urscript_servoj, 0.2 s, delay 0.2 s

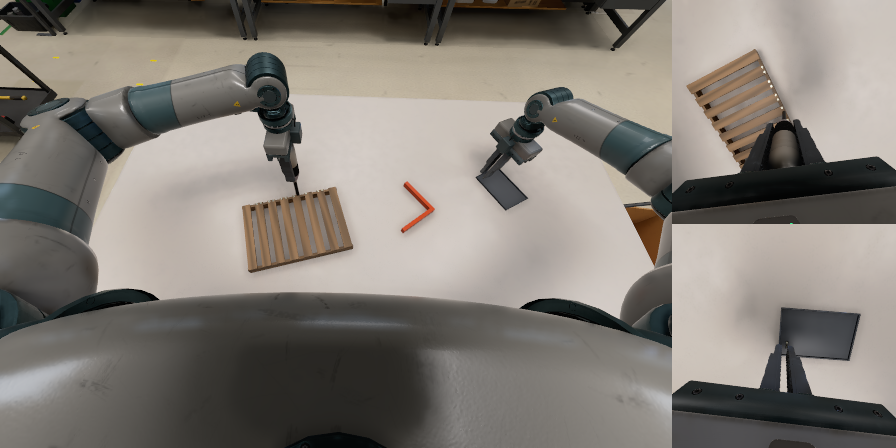R joints 60 55 -76 74 -104 75 84, 631 -496 36, 0 0 -100, -91 -42 0, 10. L joints 68 34 -78 114 -107 97 -14, 527 133 160, 0 0 -100, 100 -3 0, 36. Torso joints 768. Base. Camera 116 0 710, 42 1 -91, 2 -100 0
servoj([1.0445, 0.9520, -1.3229, 1.2869, -1.8077, 1.3074, 1.4679]) # right
rq_move(236) # right
servoj([1.1903, 0.5992, -1.3619, 1.9949, -1.8639, 1.6845, -0.2511]) # left
rq_move(184) # left
set_torso([0.768])
set_base([0.000, 0.000, 0.0000])

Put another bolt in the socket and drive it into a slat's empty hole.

servoj([1.1874, 0.5987, -1.3656, 1.9929, -1.8689, 1.6832, -0.2514]) # left
rq_move(254) # left
set_base([0.000, 0.000, 0.0005])
